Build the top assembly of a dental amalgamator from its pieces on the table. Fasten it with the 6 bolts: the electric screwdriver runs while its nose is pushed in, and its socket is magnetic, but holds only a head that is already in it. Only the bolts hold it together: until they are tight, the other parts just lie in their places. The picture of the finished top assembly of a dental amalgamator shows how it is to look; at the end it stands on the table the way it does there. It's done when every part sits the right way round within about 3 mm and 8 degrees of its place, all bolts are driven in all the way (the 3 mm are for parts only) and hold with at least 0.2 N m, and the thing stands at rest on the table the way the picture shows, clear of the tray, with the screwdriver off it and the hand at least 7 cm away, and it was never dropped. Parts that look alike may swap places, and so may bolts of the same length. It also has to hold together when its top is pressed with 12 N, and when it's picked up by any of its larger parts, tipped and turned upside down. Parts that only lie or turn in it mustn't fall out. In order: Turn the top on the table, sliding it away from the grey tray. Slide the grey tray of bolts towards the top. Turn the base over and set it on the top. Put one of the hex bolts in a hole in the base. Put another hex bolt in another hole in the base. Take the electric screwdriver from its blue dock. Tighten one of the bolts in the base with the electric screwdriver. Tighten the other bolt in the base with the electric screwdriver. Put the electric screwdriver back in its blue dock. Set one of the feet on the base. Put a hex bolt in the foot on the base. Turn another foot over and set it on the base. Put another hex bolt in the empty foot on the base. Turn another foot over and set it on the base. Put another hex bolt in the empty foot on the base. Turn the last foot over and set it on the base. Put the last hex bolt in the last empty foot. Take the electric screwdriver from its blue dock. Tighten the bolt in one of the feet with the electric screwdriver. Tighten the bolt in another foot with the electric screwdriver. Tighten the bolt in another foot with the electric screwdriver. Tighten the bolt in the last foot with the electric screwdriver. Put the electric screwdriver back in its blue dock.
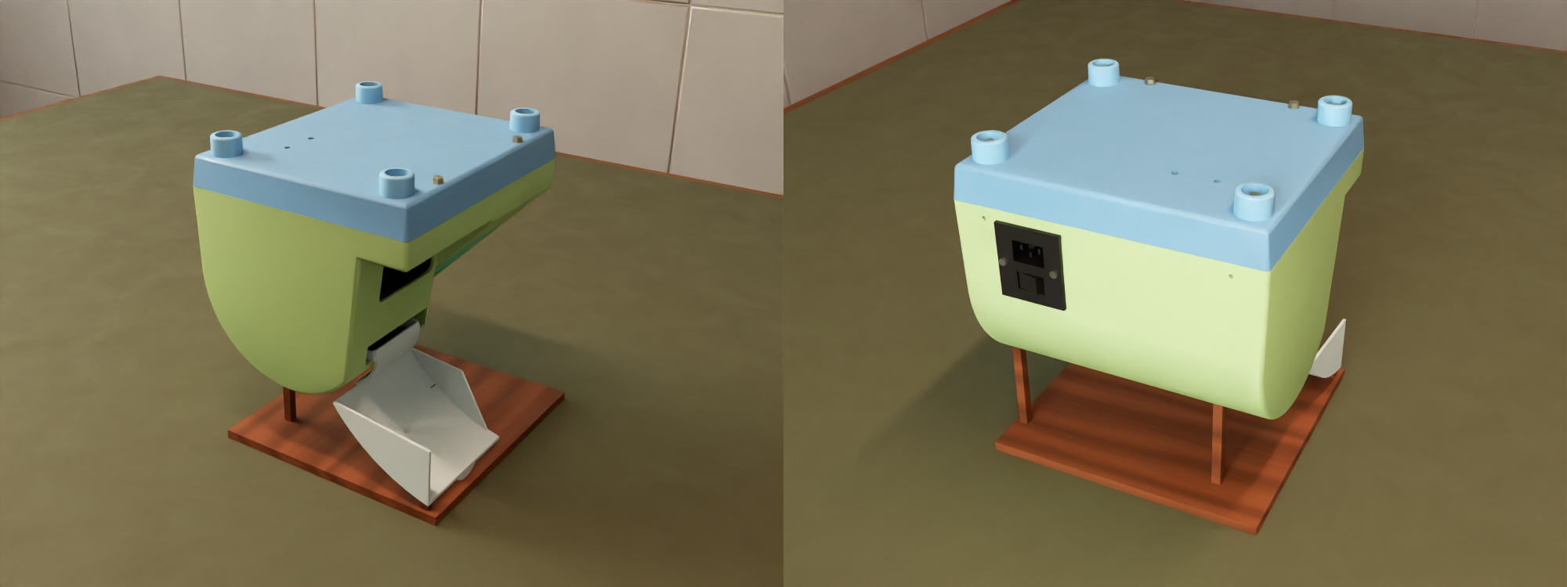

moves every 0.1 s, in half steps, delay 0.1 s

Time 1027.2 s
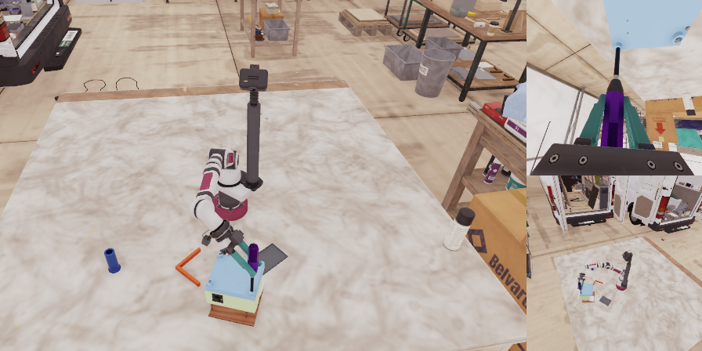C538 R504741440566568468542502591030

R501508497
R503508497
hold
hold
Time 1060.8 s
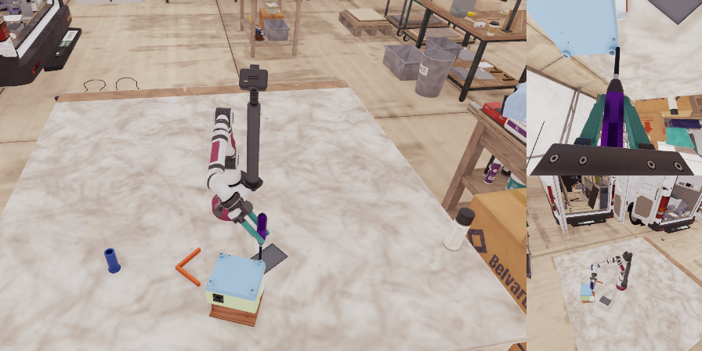C538 R511742473567568468542501591030

R500498496
R498498496
hold
R498494501
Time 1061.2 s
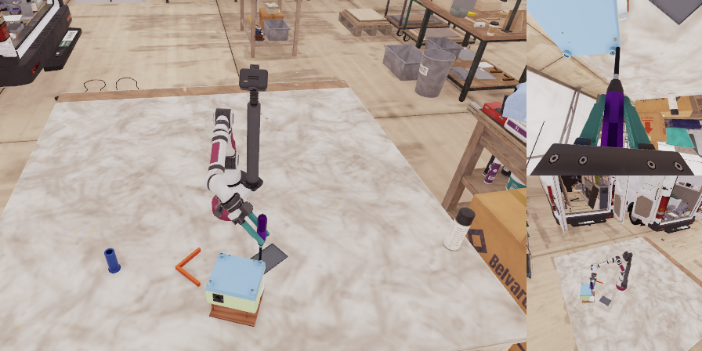C538 R511742472567568468542501591030

R499486503
R499478503
R498476501
R499476494
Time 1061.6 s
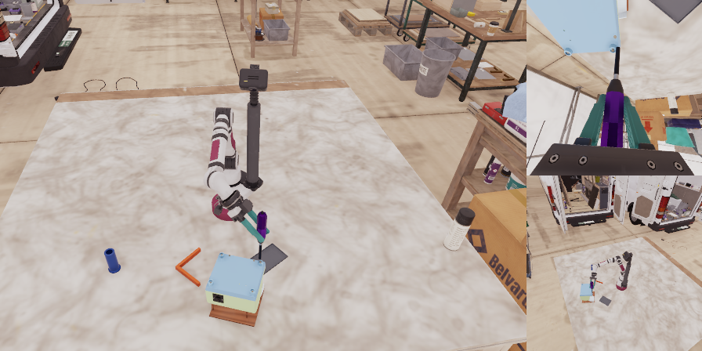C538 R510739473566568468542501591030

R501480488
R504484485
R504490485
R503492488
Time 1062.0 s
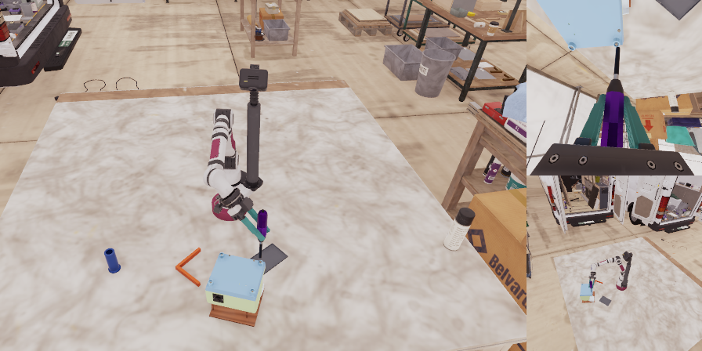C538 R511735470566568469542501591030

hold
hold
hold
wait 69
R498506501
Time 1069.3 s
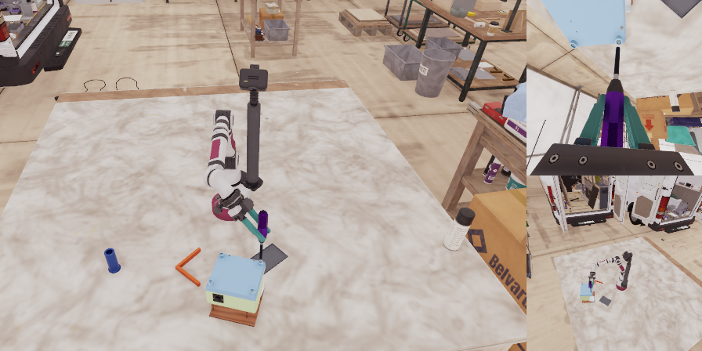C538 R511734469566568468542501591030

R497516503
R497520503
R498514501
R500510500
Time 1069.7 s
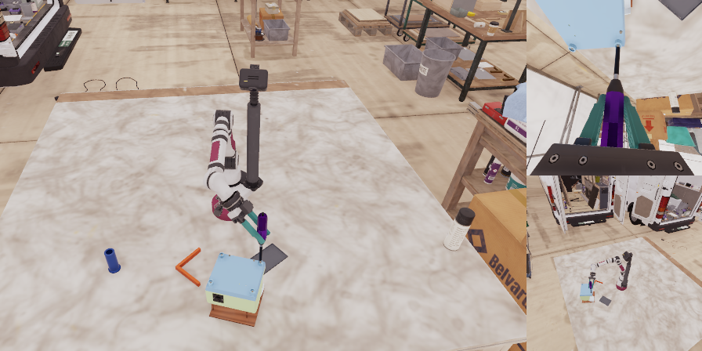C538 R511738469567568468542501591030

R500506500
R500502500
R500502500
hold
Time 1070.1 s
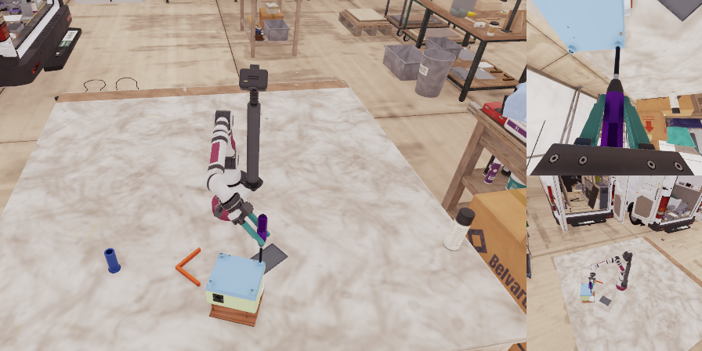C538 R511739469567568468542501591030

hold
R499502498
hold
hold
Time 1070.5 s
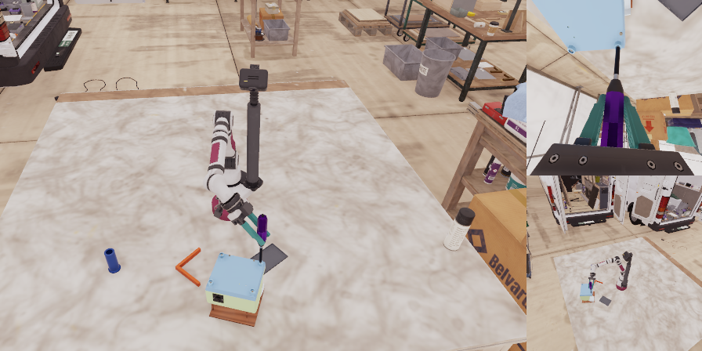C538 R511739469567567469542501591030

R502504499
hold
R500502500
hold
hold
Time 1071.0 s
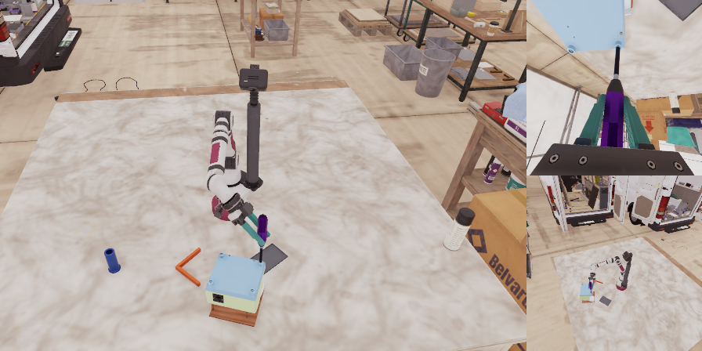C538 R511739469567567468542501591030

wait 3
R500506500
R500508500
R501510502
R500510500
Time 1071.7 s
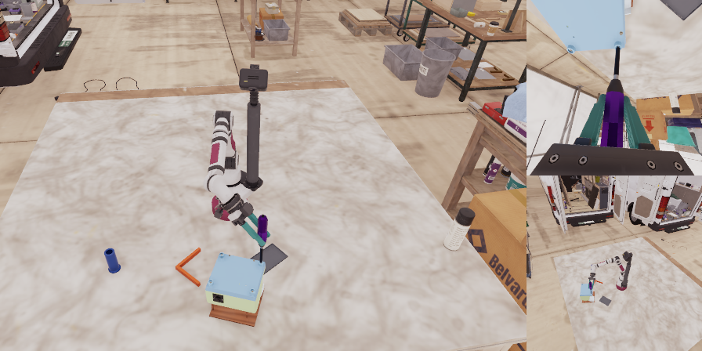C538 R511740469567567468542501591030

hold
R498508501
hold
hold
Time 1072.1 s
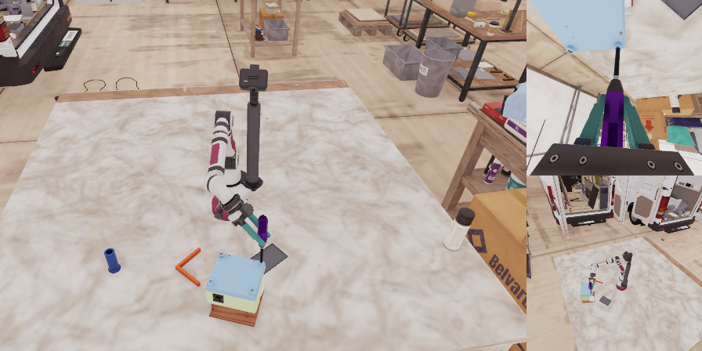C538 R511740469567567468542501591030

R500508500
hold
R500508500
hold
R498508501
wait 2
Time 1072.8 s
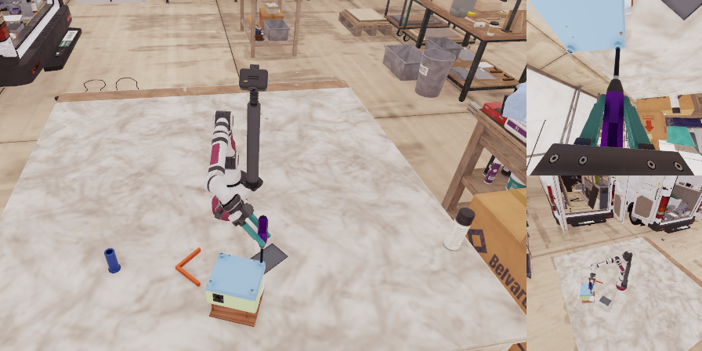C538 R512740469567567468542501591030

R498508501
R497508499
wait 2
R499510498
hold
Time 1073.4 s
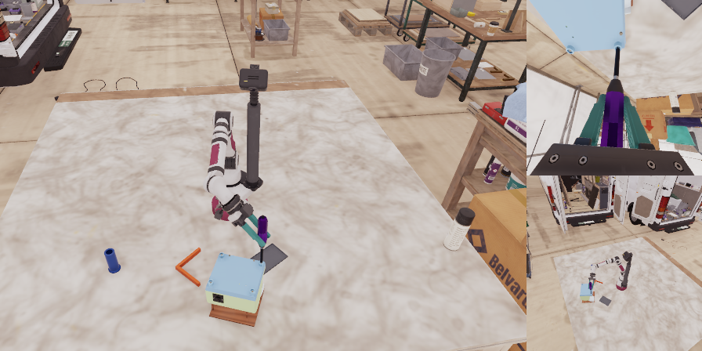C538 R511740469568567468542501591030

hold
R498510501
hold
R498512501
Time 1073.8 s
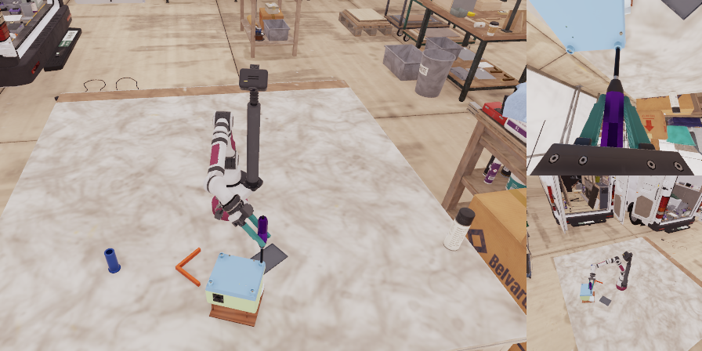C538 R511740469568567468542501591030

hold
hold
hold
hold
hold
hold
hold
R500514500
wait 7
R497516499
hold
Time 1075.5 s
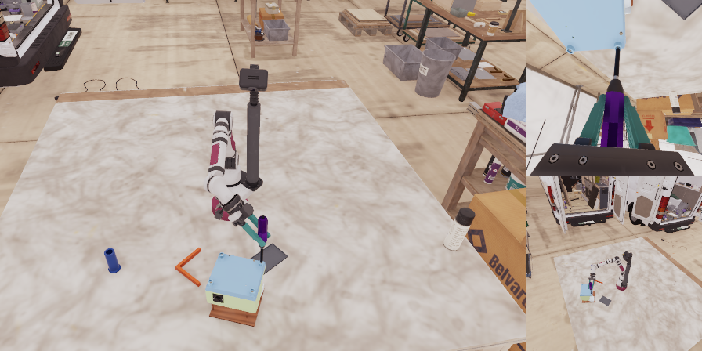C538 R511740469567566468542501591030

R498516501
hold
hold
hold
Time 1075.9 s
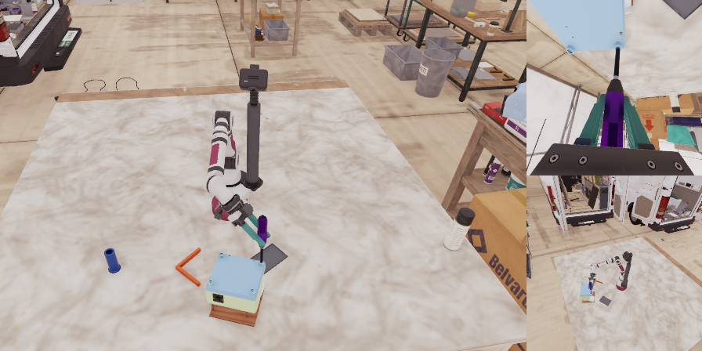C538 R511740469568566468542501591030

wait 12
R500508500
R500500500
R500498500
hold
hold
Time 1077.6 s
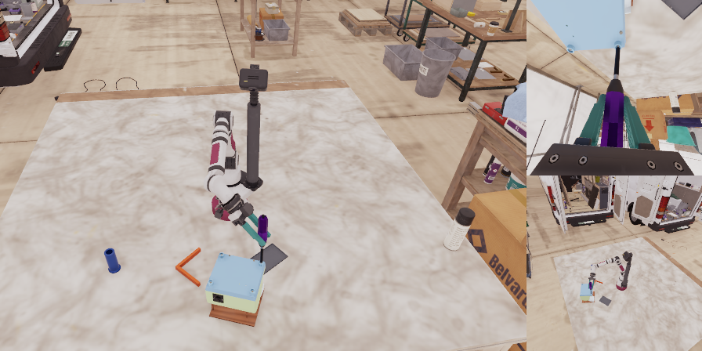C538 R512739469567567468542501591030

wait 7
R498500501
R498490501
R498482501
R500476500
R500478500
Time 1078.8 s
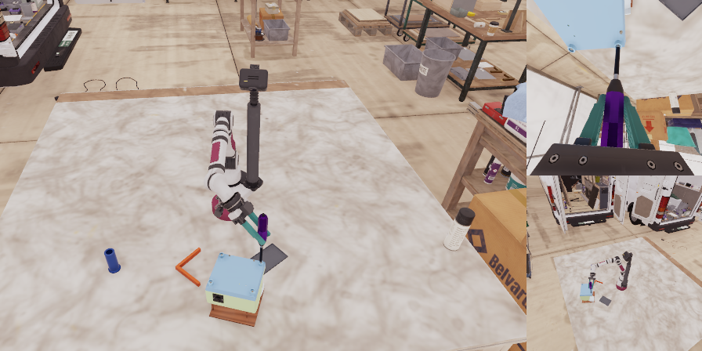C538 R511738469566568468542501591030

R500480500
R500484500
hold
hold
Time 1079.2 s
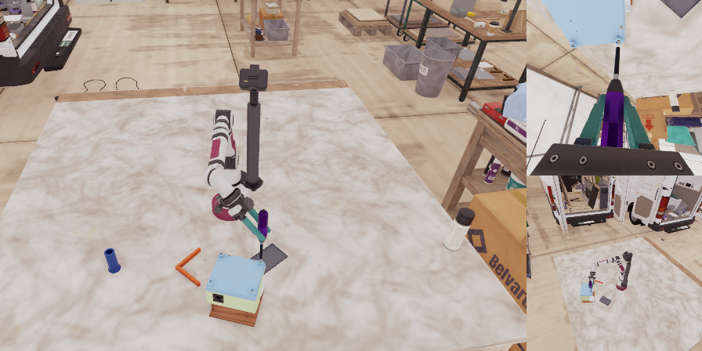C538 R511734469566568468542501591030

hold
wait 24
R500508500
R502518499
R502520499
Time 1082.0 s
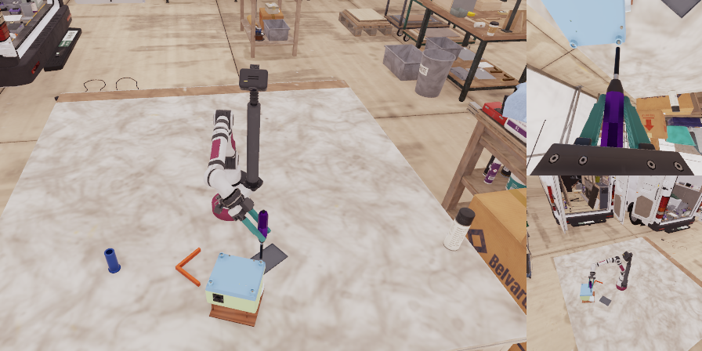C538 R511735469567568468542501591030

R500518500
R500512500
R500506500
R498502501
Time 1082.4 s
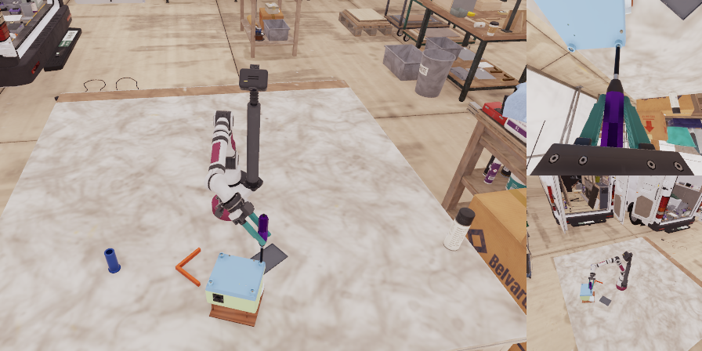C538 R512739469567568468542501591030

R498502501
R498502501
hold
hold
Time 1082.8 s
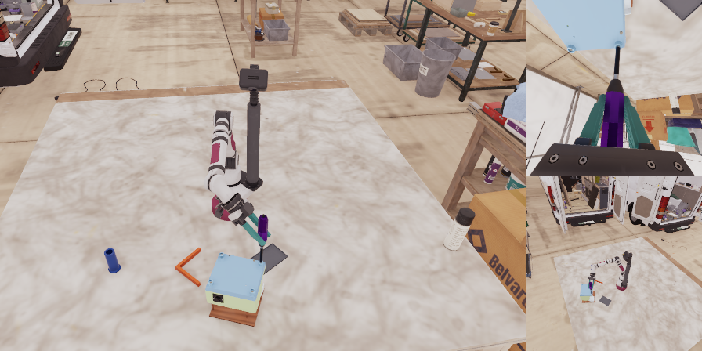C538 R511739469567568468542501591030

hold
hold
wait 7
R500502500
R500506500
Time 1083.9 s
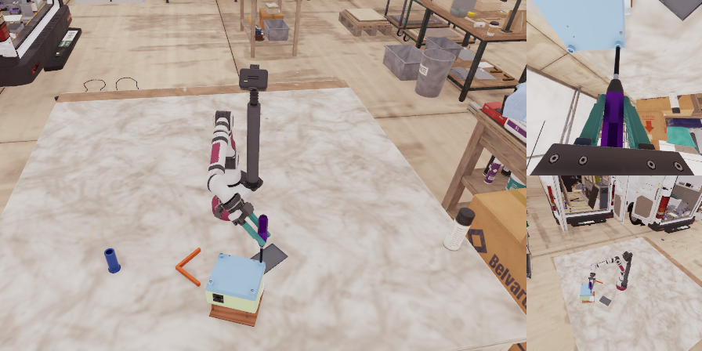C538 R511739469567568469542501591030

R499508498
R499508498
R499508498
R499508498
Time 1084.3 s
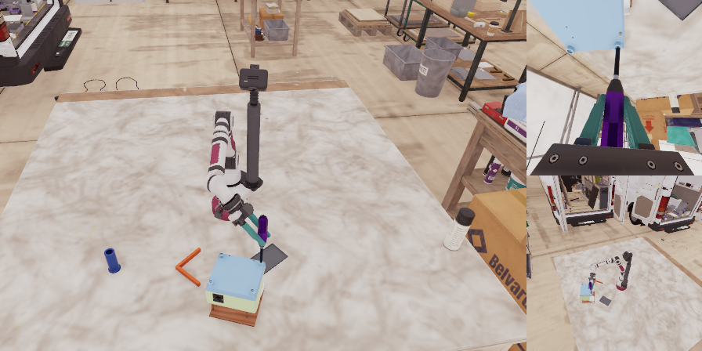C538 R511740469567567469542500591030

hold
R500508500
hold
R499506498
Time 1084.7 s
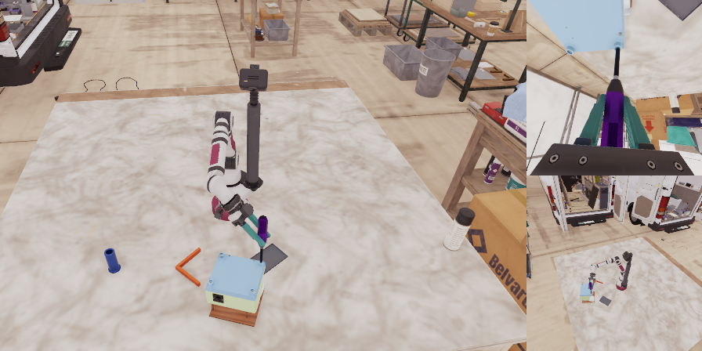C538 R511740469567567469542501591030

hold
hold
R501508497
hold
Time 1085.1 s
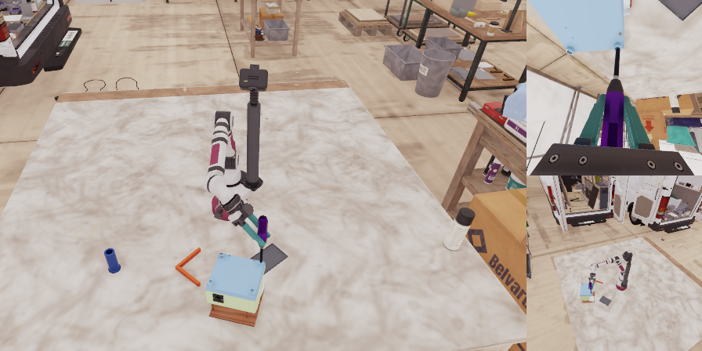C538 R511740469567567469542500591030

R502508499
R500508500
hold
R497508499
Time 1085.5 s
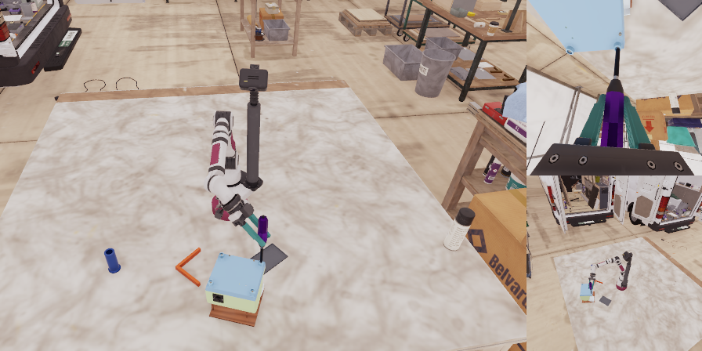C538 R511740469567567469542501591030

hold
hold
R498508496
hold
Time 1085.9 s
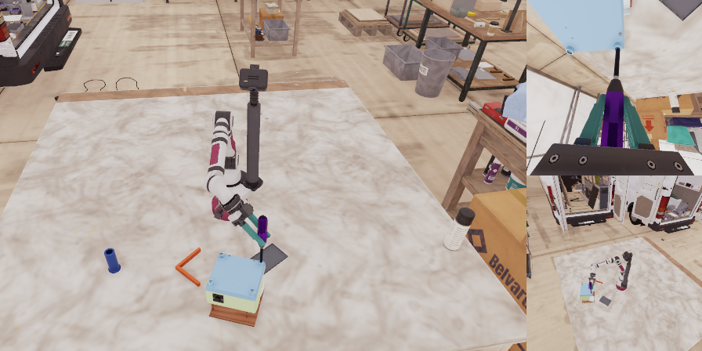C538 R511740469567567469542500591030

R499510498
hold
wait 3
R501512497
hold
